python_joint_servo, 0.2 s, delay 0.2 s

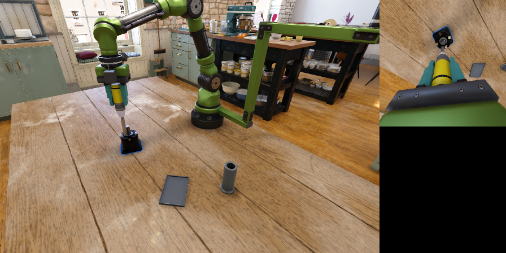R joints 3 17 2 91 -26 86 -83, 421 -11 220, 1 0 -100, -83 55 0, 34. Camera 601 621 494, -53 -67 -52, -79 61 1
arm.servo_j([0.051, 0.296, 0.029, 1.580, -0.445, 1.503, -1.444])
arm.gripper.move(0.034)

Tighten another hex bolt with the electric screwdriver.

arm.servo_j([0.095, 0.339, 0.012, 1.537, -0.440, 1.503, -1.504])
arm.gripper.move(0.000)
